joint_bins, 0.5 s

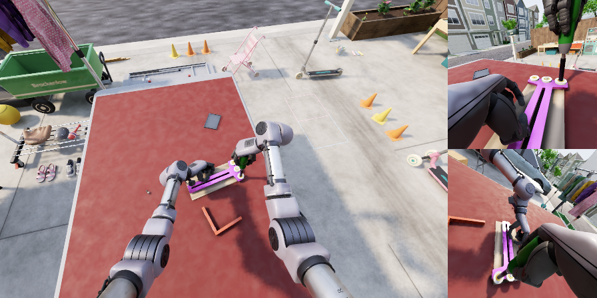R joints 41 -9 61 30 -95 -70, 598 -82 926, -4 1 -100, 14 99 1, 23, tips 15 26 124, 22 64 125, 5 65 125, -12 43 56, -28 40 51. L joints 33 -4 44 48 -51 -38, 603 65 781, -10 -50 -86, -90 40 -13, 5, tips 16 -32 108, 22 -61 110, 5 -44 74, -11 -40 66, -27 -38 60. Torso joints 528. Base. Head 0 58. Camera 229 0 1627, 53 0 -85, 0 -100 0

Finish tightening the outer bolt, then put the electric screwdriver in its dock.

128 128 128 128 128 128 23 128 128 128 128 128 128 128 128 128 128 128 128 128 128 128 128 128 128 128 128 128 17 127 130 128 128 128 128 128 128 128 128 128 128 128 128 128 128 128 128 128 128 128
